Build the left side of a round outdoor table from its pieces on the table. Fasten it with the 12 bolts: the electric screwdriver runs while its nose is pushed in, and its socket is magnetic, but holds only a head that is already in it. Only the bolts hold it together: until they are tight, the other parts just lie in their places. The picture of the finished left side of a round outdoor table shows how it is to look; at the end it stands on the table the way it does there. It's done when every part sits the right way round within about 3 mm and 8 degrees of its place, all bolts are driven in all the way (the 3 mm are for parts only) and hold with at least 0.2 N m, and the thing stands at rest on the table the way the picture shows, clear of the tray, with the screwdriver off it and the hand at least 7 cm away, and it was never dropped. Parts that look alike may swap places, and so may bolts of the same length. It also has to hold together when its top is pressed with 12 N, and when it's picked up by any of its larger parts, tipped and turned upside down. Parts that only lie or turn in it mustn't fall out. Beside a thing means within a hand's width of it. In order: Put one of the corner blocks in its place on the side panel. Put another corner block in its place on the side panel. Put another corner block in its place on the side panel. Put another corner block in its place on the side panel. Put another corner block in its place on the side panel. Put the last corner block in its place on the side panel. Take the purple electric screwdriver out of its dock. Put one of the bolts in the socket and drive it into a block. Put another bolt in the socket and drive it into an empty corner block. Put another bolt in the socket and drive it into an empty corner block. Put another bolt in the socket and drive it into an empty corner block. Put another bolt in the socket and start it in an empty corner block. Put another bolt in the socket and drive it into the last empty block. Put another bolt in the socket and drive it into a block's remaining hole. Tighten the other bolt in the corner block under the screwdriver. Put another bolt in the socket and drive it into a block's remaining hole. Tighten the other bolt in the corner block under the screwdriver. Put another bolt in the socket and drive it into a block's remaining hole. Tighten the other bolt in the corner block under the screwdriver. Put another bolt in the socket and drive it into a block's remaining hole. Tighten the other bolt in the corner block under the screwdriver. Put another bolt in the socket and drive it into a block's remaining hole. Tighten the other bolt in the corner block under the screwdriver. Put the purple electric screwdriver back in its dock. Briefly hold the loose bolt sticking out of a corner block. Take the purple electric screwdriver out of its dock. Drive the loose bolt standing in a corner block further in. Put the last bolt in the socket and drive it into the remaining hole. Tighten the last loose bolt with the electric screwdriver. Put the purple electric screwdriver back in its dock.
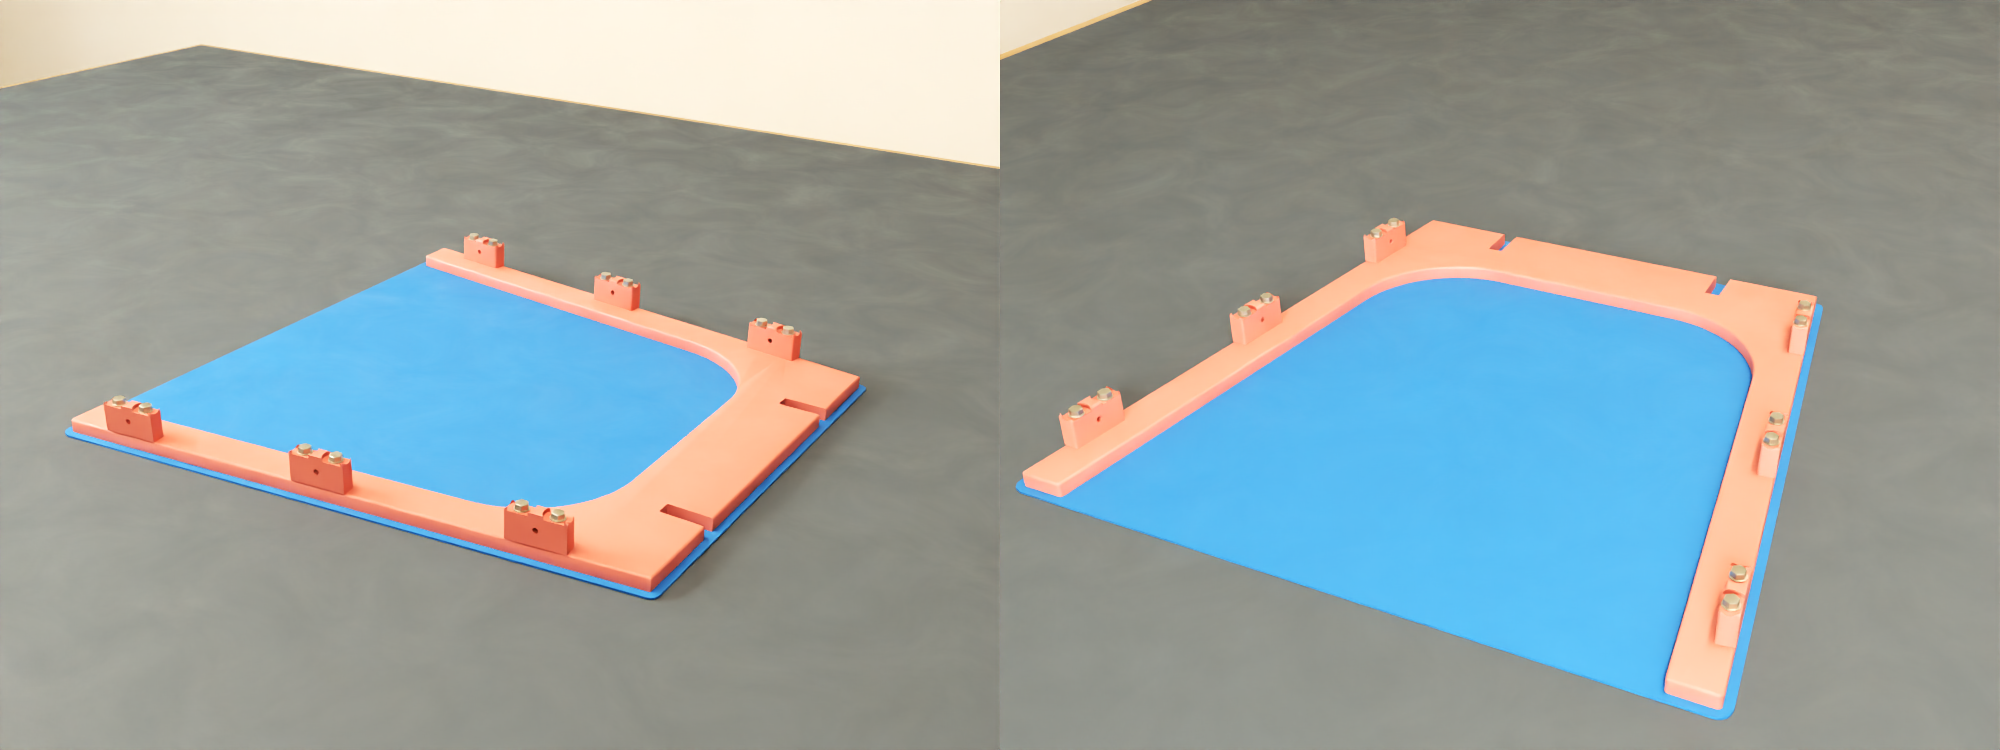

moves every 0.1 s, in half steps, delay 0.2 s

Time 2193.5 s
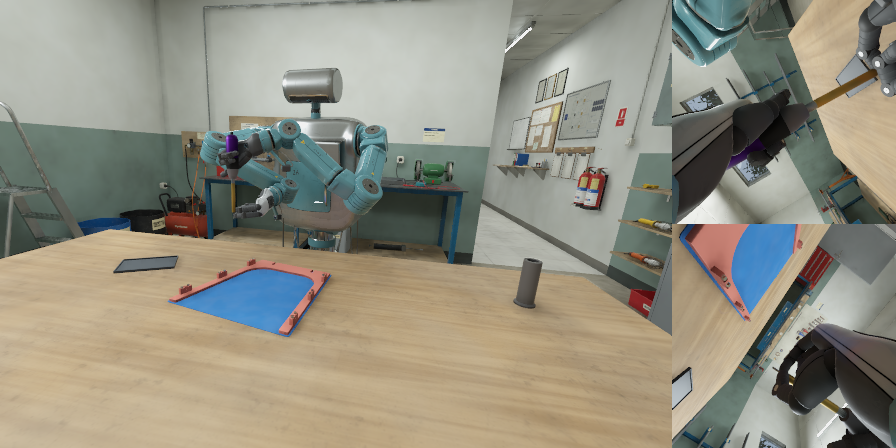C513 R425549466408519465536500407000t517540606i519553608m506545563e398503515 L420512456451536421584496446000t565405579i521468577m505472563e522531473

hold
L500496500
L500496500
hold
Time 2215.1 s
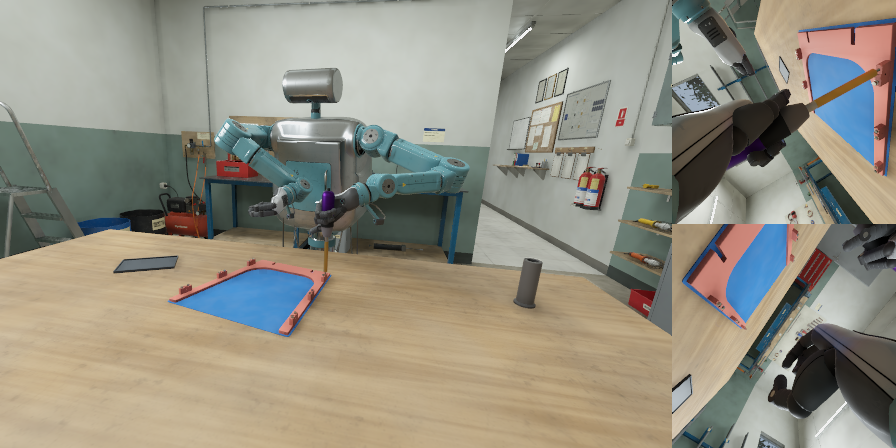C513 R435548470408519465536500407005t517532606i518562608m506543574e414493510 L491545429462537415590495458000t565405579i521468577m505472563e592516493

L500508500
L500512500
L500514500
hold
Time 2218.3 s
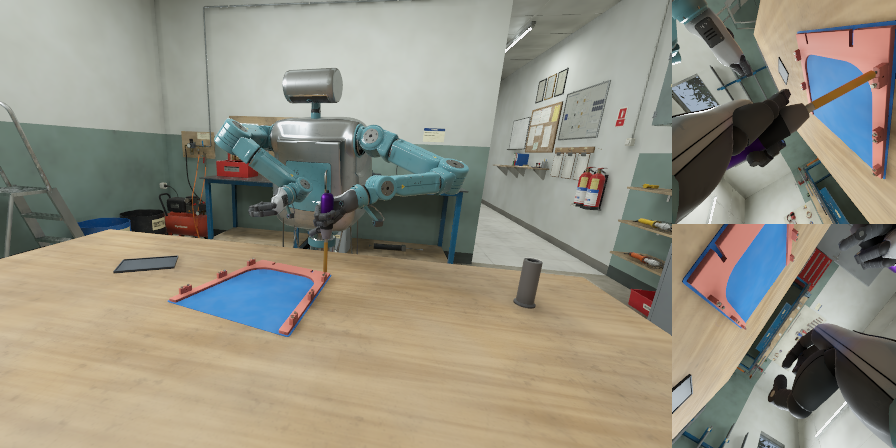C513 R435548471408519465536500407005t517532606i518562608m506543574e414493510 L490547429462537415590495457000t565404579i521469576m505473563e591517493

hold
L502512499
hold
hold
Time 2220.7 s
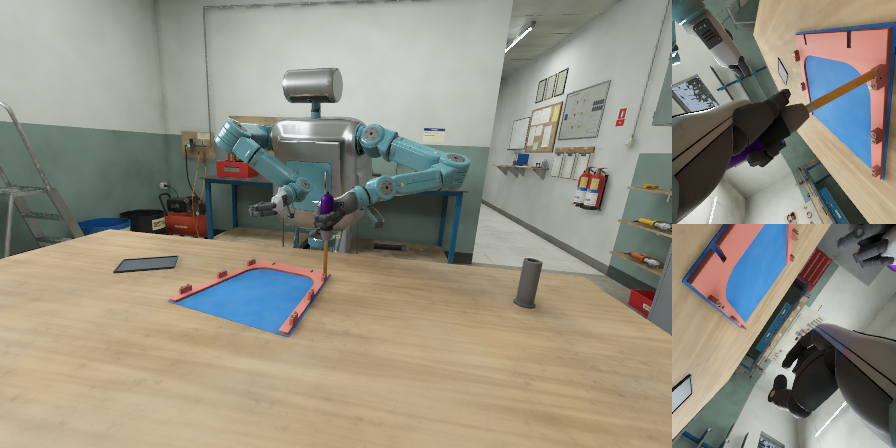C513 R435548471408519465536500407005t517532606i518562608m506543574e414493510 L490548429462537415590495457000t565405579i521469576m505473563e592512491

hold
hold
hold
L501510497
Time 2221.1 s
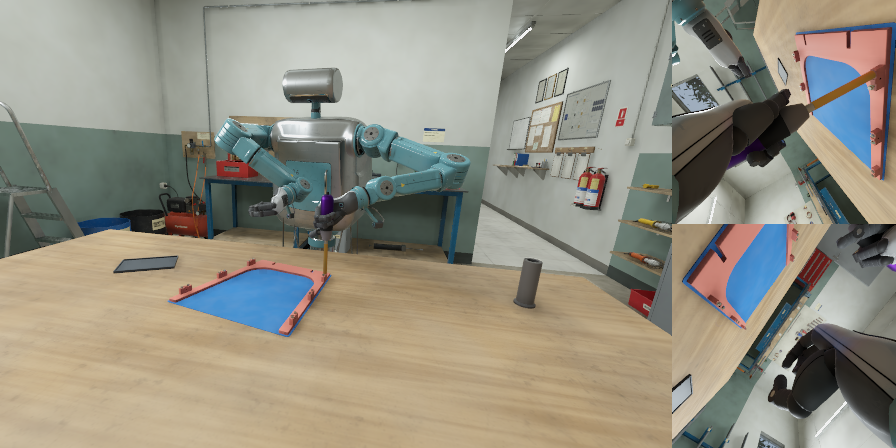C513 R435548471408519465536500407005t517532606i518562608m506543574e414493510 L490548429462537415590495457000t565405579i521469576m505473563e592512491

L501512497
hold
L502510499
hold
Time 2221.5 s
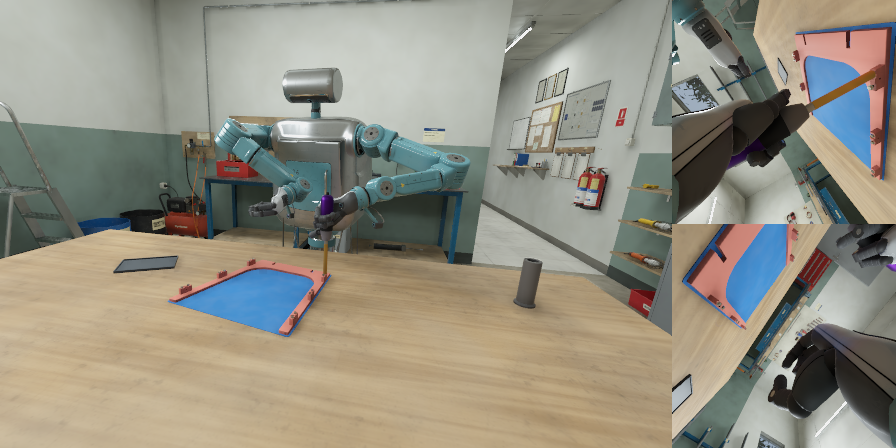C513 R435548471408519465536500407005t517532606i518562608m506543574e414493510 L490548429462537415590495457000t565405579i521469576m505473563e592512491

hold
hold
L500510500i500500492
hold
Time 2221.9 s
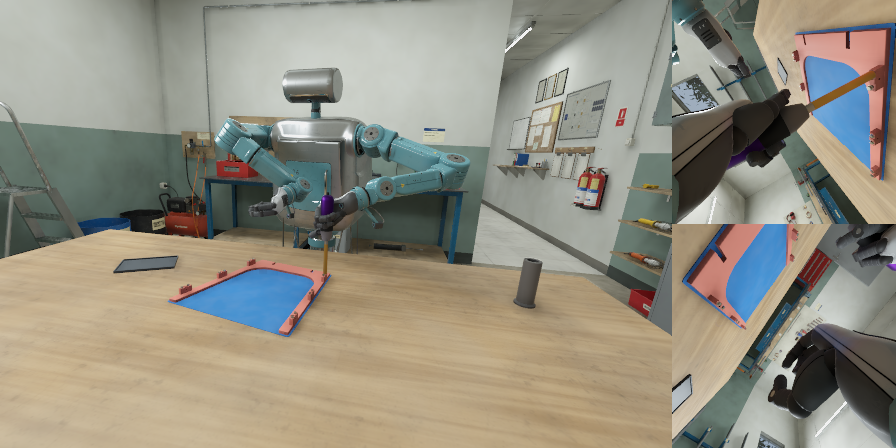C513 R435548471408519465536500407005t517532606i518562608m506543574e414493510 L490548429462538415591495458000t565404579i521469576m505473562e592512491

hold
L502512499
hold
hold
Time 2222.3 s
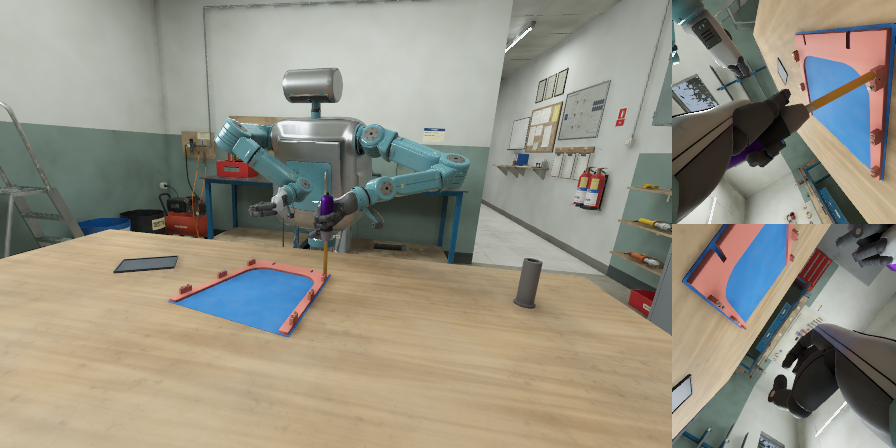C513 R435548471408519465536500407005t517532606i518562608m506543574e414493510 L490548429462537415590495457000t565405579i521469576m505473563e592512491

L501510497
hold
hold
hold
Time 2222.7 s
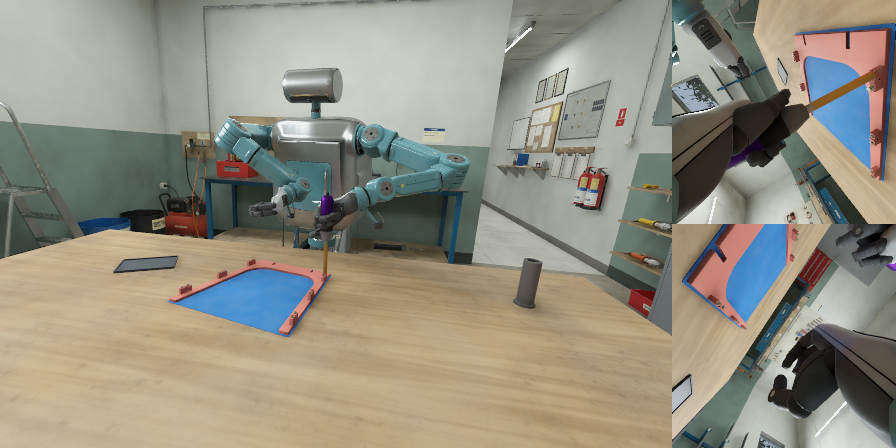C513 R435548471408519465536500407005t517532606i518562608m506543574e414493510 L490548429462538415590495457000t565405579i521469576m505473563e592512491

Le500478489
hold
L502508499
L502504499
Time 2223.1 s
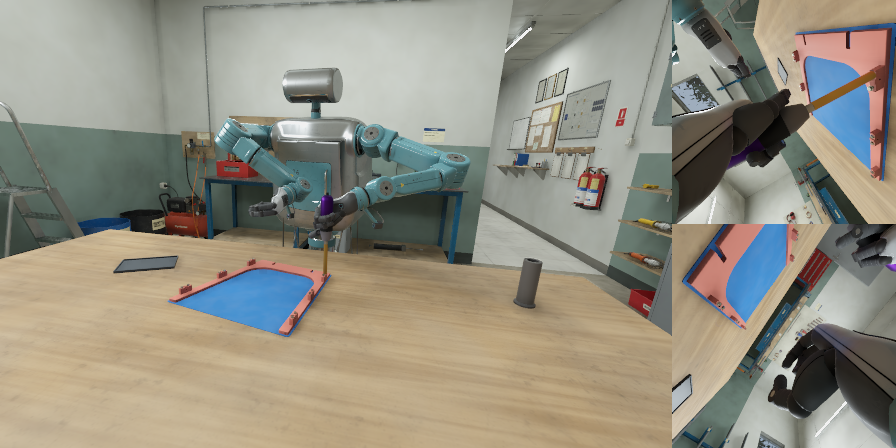C513 R435548471408519465536500407005t517532606i518562608m506543574e414493510 L490548429462537415590495458000t565405579i521469576m505473563e592509490

L502500499
L502500499
L496502502498500496500
L485504505497500488500
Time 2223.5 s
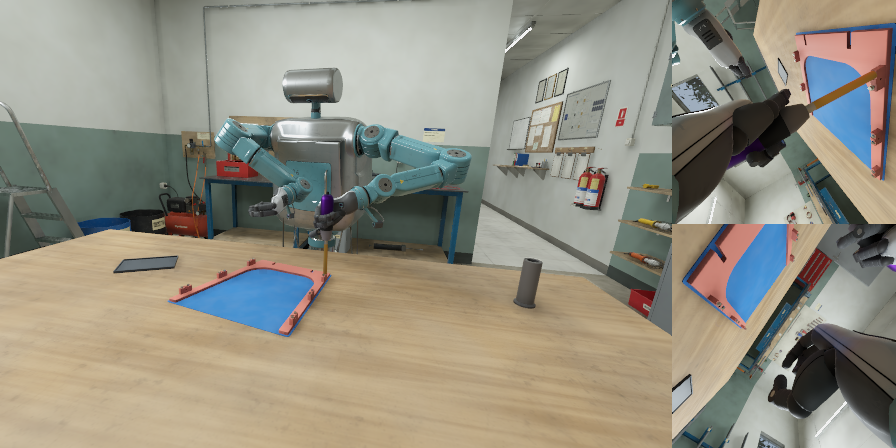C513 R435548470408519465536500407005t517532606i518562608m506543574e414493510 L490547429462537415590495457000t566405579i521469576m505473563e592508490

L473506508495500478500
L463508510492500471500
L458512510492500466500
L458514510492500466500
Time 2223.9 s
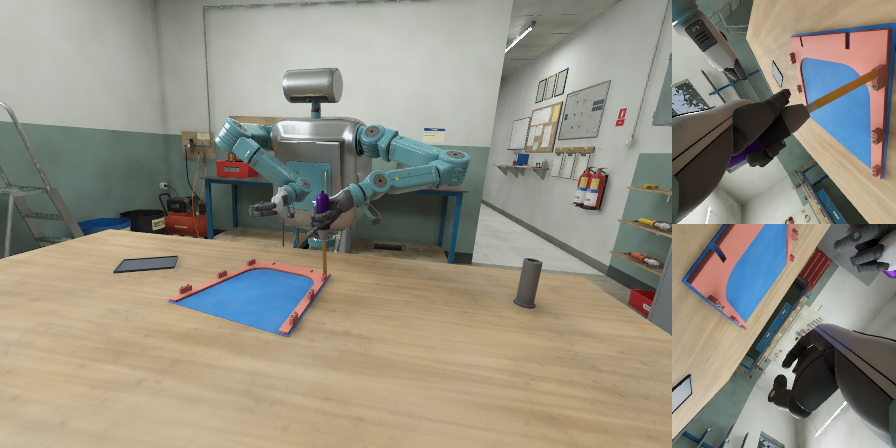C513 R435548470408519465536500407005t517532606i518562608m506543574e414493510 L486548431466539414589483458000t566405579i521469576m505473563e587512486

L466512506492500473500
L484504503
L500494500500500500500
L510482498501500508500
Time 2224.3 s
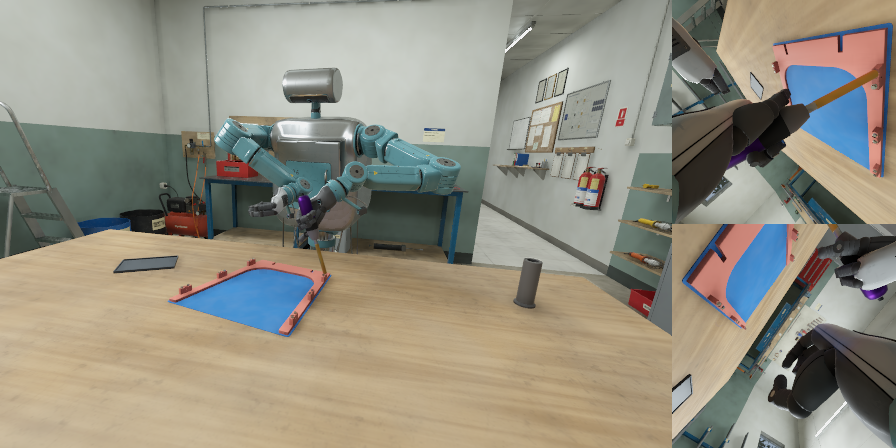C513 R435548470408519465536500407005t517532606i518562608m506543574e414493510 L479550432475540412583462459000t566405579i521469576m505473563e579516480

L516474493503500516500
L527472486507500525500
L534474478509500531500
L536478473507500532500
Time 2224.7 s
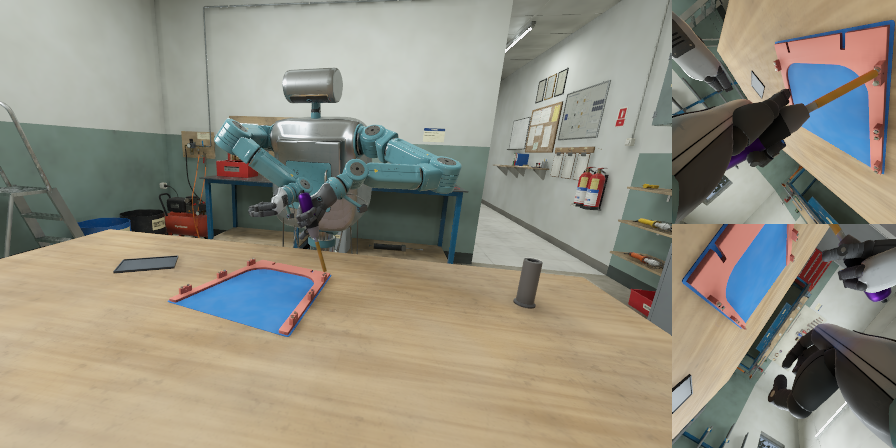C513 R435548470408519465536500407005t517532606i518562608m506543574e414493510 L481546431472540413586470459000t566405579i521469576m505473563e584513483

L533484475506500528500
L523492483505500522500
L514498492504500514500
L507504497
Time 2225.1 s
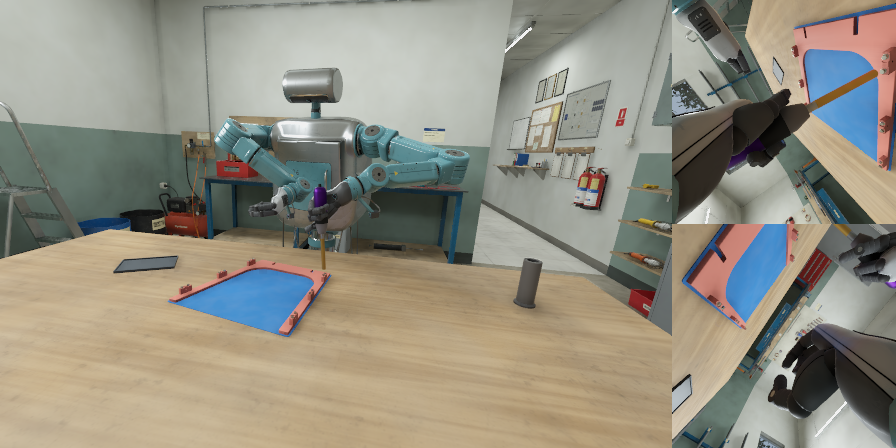C513 R435548470408519465536500407005t517532606i518562608m506543574e414493510 L488542426463537415590491458000t566405579i521469576m505473563e590507487

L502506499
L500504500
hold
hold
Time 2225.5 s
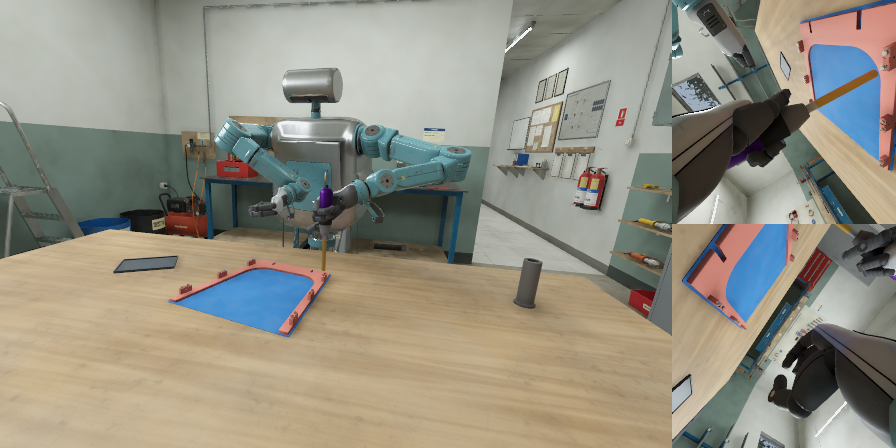C513 R435548470408519465536500407005t517532606i518562608m506543574e414493510 L489543425462536415590495457000t566405579i521469576m505473563e591507488

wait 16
L499500503
L500504504
L500508504
L499508503
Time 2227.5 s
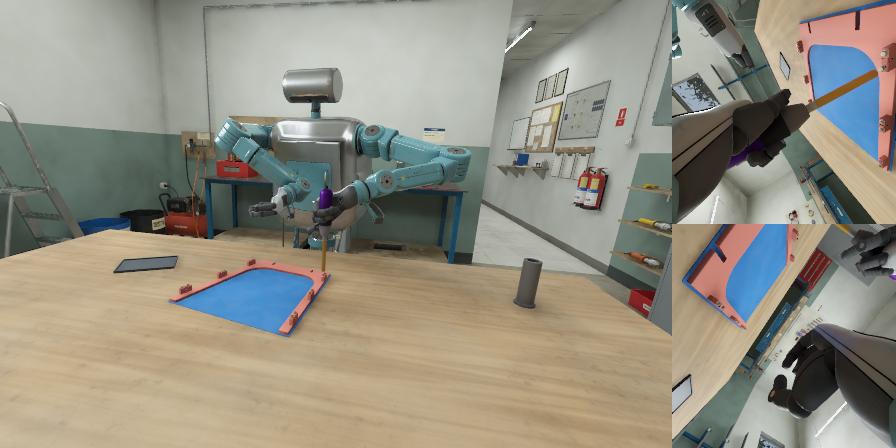C513 R435548470408519465536500407005t517532606i518562608m506543574e414493510 L489543425462536415590495458000t566405579i521469576m505473563e591507488

L499508503
L499506503
L498504501
L500504500
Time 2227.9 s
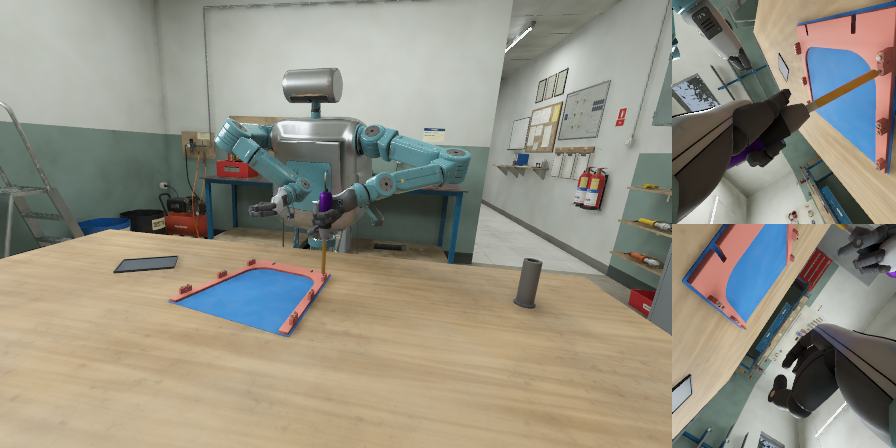C513 R435548470408519465536500407005t517532606i518562608m506543574e414493510 L489545426462536415590495458000t566405579i521469576m505473563e590508488

L500498500
hold
hold
hold
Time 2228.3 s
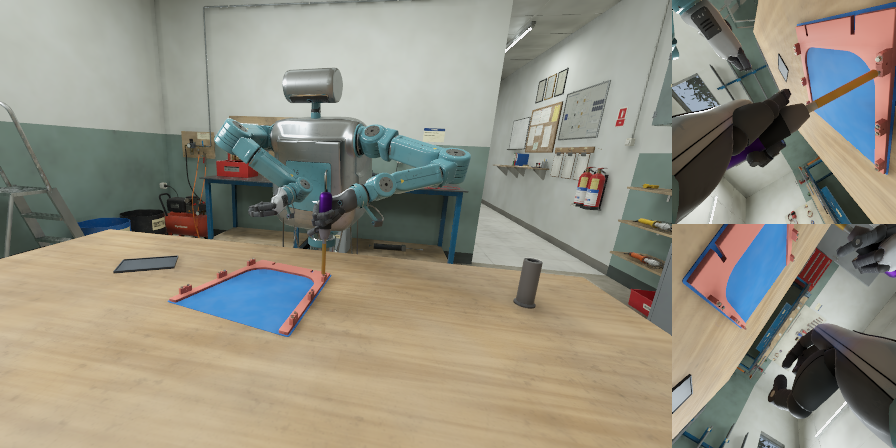C513 R435548470408519465536500407005t517532606i518562608m506543574e414493510 L489545426462537415590495458000t566405579i521469576m505473563e590508488

hold
hold
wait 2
L501502502
L501506502
